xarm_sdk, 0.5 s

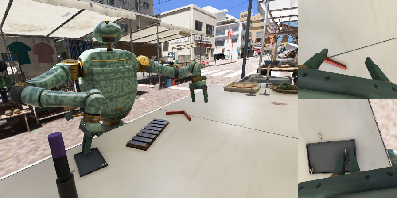R 489 -290 26, 4 -33 -94, -99 -13 0, 13. L 504 412 103, 21 0 -98, 96 -18 20, 105. Base. Camera 1112 -370 374, -81 53 -25, 56 83 -5
right.set_servo_cartesian([489.0, -290.0, 26.0, -179.9, -19.2, -82.8])
right.set_gripper_position(100)
left.set_servo_cartesian([503.9, 411.6, 103.2, 168.2, -2.2, 79.9])
left.set_gripper_position(808)
base.move(0.0, 0.0, 0.0)

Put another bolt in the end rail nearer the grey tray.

right.set_servo_cartesian([493.7, -292.8, 26.1, -179.7, -44.5, -83.0])
left.set_servo_cartesian([504.0, 411.6, 103.1, 168.2, -2.2, 79.9])
